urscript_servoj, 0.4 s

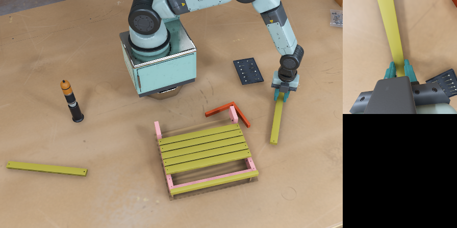R joints -64 63 -9 88 16 31 81, 284 419 31, 0 0 -100, -58 -81 1, 26. Camera 1105 -281 1219, -60 17 -78, 33 94 -5
servoj([-1.1130, 1.0918, -0.1587, 1.5436, 0.2827, 0.5362, 1.4117])
rq_move(185)

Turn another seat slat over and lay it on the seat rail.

servoj([-1.0656, 0.9814, -0.2004, 1.5776, 0.2922, 0.6396, 1.4352])
rq_move(254)
